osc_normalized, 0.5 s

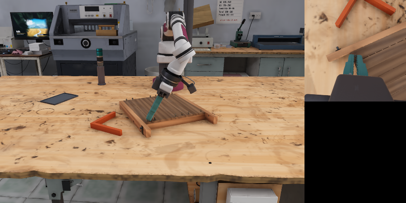R 543 -73 53, -7 -44 -90, -100 7 5, 6. Camera 1349 -32 384, -94 -4 -33, -4 100 -1

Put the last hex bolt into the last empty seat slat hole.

[0.001, 0.003, -0.011, 0.000, 0.000, 0.000, 0.91]
